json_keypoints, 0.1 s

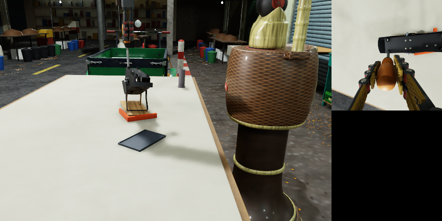R 670 17 335, 5 -22 -97, -27 94 -22, 35. Base. Camera 455 1289 400, 3 -95 -31, -100 -3 1
{"arm": {"points": [663.7, 42.9, 452.4, 677.4, -9.0, 341.5, 662.7, 42.7, 329.2]}, "base": [0.0, 0.0, 0.000]}

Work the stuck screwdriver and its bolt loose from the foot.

{"arm": {"points": [662.9, 44.2, 454.6, 675.8, -1.8, 342.8, 665.3, 35.0, 333.4]}}
